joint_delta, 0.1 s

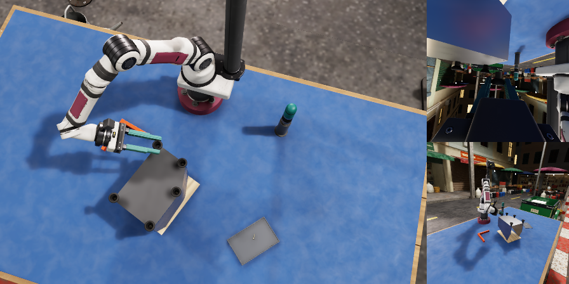R joints 37 39 97 -7 127 -18, 293 -39 229, -19 90 -39, -98 -21 -1, 30. Camera 560 228 1307, -29 -10 -95, -29 96 -1

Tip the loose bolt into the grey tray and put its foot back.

R518520505492511475494
